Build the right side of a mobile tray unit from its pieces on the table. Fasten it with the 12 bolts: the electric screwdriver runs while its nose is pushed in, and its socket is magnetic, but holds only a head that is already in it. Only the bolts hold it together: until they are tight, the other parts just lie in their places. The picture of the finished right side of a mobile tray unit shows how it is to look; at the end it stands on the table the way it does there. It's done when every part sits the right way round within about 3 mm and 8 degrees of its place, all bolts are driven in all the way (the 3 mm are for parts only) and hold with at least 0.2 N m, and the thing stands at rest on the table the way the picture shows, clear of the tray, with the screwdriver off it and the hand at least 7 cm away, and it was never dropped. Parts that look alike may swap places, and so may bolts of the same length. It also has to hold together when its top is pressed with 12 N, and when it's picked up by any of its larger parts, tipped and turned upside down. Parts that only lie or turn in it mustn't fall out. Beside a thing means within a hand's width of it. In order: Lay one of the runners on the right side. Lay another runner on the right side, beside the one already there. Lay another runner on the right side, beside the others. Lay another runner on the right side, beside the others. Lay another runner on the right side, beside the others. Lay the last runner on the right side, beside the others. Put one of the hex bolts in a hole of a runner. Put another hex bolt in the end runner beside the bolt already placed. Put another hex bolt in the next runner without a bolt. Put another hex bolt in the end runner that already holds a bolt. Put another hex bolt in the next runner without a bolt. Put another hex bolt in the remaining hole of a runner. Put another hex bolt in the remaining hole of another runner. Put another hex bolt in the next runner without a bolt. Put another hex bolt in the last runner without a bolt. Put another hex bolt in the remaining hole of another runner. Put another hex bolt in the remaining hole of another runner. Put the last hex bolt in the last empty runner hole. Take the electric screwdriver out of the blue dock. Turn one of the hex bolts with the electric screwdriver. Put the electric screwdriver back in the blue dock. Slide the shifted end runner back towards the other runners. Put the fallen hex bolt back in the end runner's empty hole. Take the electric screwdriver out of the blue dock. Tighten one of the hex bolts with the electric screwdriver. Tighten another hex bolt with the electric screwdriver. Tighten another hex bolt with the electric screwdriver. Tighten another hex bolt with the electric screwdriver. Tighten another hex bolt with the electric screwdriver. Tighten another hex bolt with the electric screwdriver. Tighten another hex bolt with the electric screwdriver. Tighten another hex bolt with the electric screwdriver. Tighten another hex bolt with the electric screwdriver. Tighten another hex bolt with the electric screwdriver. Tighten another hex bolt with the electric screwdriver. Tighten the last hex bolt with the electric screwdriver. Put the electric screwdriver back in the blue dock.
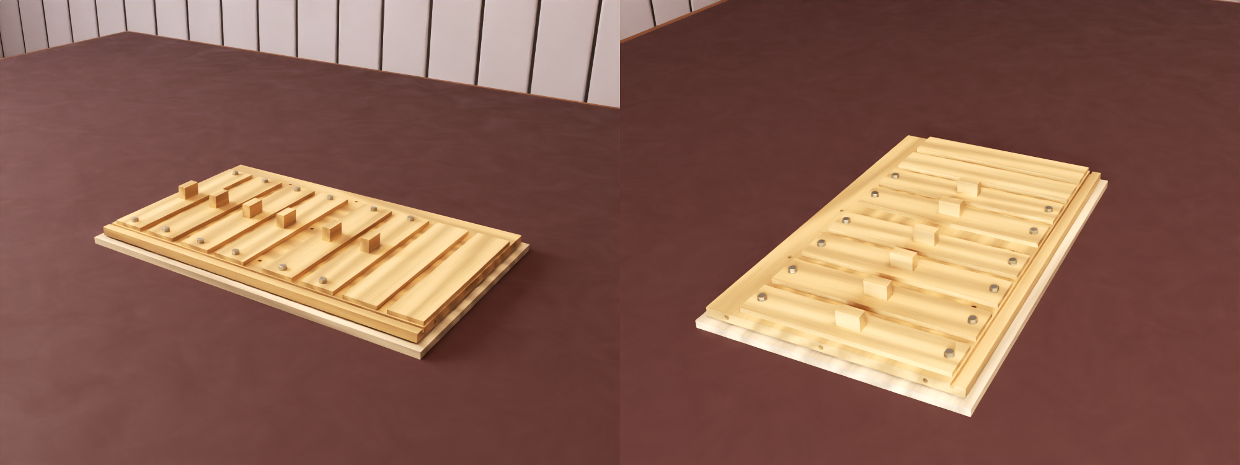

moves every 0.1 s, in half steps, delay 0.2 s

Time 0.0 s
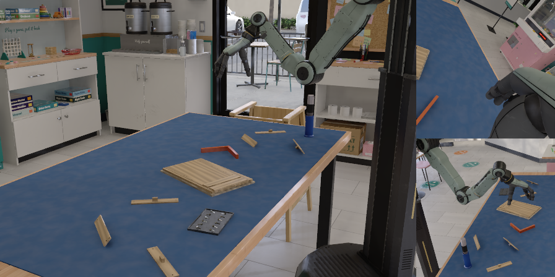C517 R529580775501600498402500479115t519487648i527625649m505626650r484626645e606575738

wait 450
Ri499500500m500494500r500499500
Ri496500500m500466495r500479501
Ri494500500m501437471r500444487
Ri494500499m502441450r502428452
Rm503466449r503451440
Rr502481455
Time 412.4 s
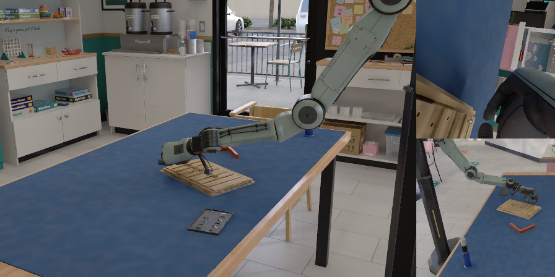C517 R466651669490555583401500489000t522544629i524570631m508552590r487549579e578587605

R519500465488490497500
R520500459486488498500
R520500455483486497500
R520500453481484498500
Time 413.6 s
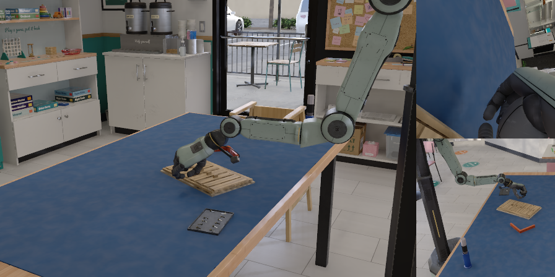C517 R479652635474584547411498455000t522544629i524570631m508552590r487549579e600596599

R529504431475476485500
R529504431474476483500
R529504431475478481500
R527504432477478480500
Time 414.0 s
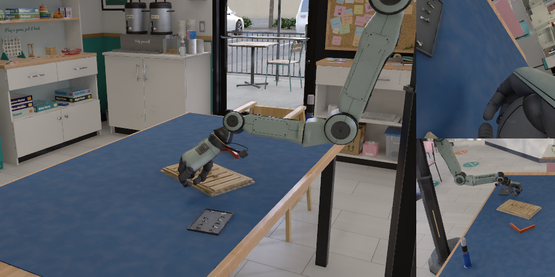C517 R485653617477594526420497440000t522544629i524570631m508552590r487549579e602597598

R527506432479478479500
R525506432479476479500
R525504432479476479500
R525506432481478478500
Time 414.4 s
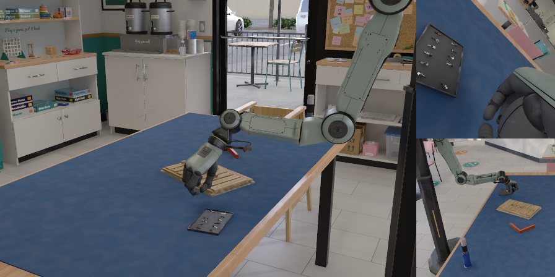C517 R492654601487599507431496427000t522544629i524570631m508552590r487549579e600596598

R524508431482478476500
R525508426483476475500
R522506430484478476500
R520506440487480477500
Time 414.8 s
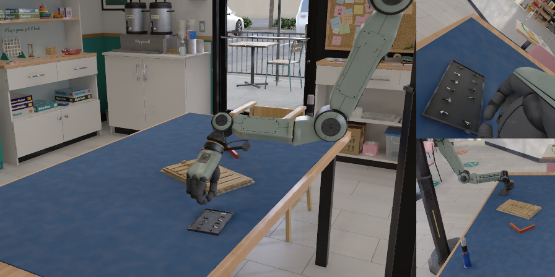C517 R497655585503600492445495417000t522544629i524570631m508552590r487549579e594594598

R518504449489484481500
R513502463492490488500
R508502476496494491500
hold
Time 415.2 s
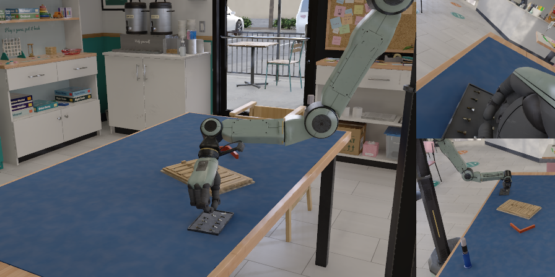C517 R502656572519597484456494410000t522544629i524570631m508552590r487549579e585591597

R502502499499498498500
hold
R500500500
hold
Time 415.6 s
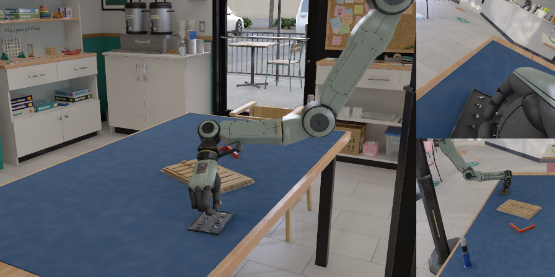C517 R503656570522596484459494409000t522544629i524570631m508552590r487549579e583590597

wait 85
R504502498
R507508497504500498500
R511514495505500497500
R514518491507500497500
R512520492
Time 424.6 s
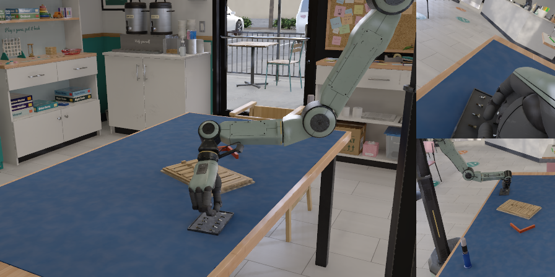C517 R503657570522596485458495409000t522544629i524570631m508552590r487549579e584590596

R505516497504500500500
R502512499
R502508499500500500500
hold
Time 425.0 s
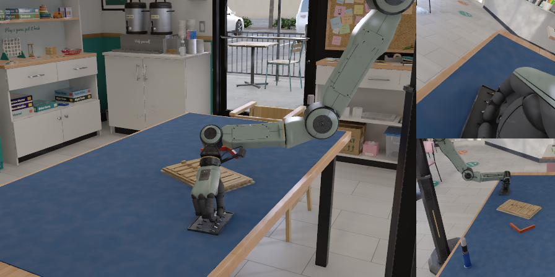C517 R506661568524596489458500409000t522544629i524570631m508552590r487549579e585591595

Rt500499500
hold
hold
hold
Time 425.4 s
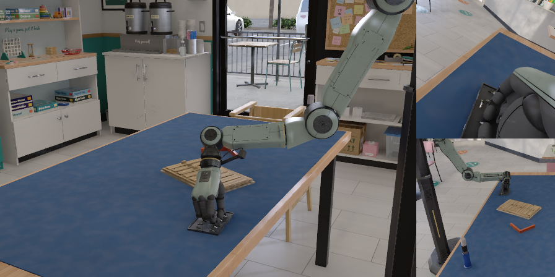C517 R506662568524596489458500409000t522544628i524570631m508552590r487549579e585591595

Rt501499501i500499500
hold
hold
Rt500502501i500497500
Rt500504500i501495500
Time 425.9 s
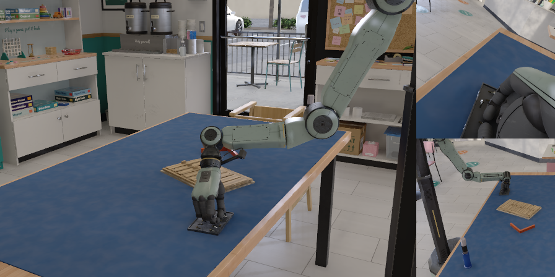C517 R506662568524596489458500409000t522543628i524570631m508552590r487549579e585591595

Rt500504500i501495500
Rt500504500i501495500
Rt500500499i500498499m500500499
R500500500m500500497r500500498
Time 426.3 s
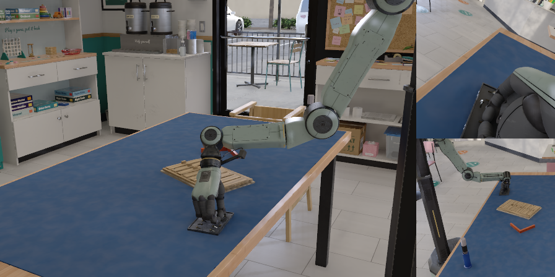C517 R506662568524596489458500409000t523546629i525566631m508552590r487549579e585591595

R500498500i500499498r500500497
R500496500t500501499m500500497r500500497
R500494500t500502499m500500497r500500497
R500490500
